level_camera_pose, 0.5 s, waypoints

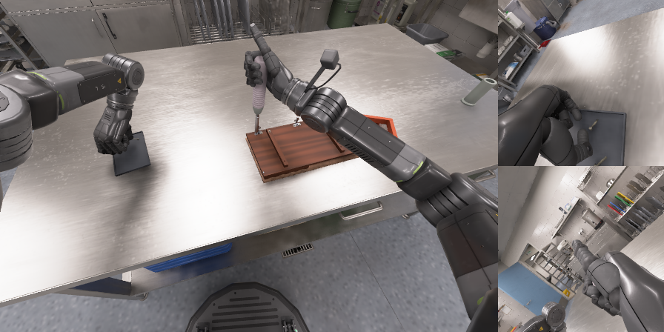R -32 237 446, -100 -7 2, 3 -13 99, 0, tips 65 95 80, 22 34 65, 5 31 60, -11 28 55, -27 36 70. L -374 472 396, -4 100 2, 47 0 88, 6, tips 18 -32 107, 18 -62 108, 6 -43 74, -10 -40 66, -21 -39 60. Base. Camera 488, 1 82 58, 100 -1 0
R492559362400493502503487599000t500500500i500500500m500500500r500500500l500500500 L407618349496600502547500588006t500500500i500500500m500500500r500500500l500500500 B500500500

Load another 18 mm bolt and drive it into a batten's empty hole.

R492561362400493502503487599000t499501500i500502496m500505498r499503496l500502497 L406618349497600501547500588006t500499500r500499499
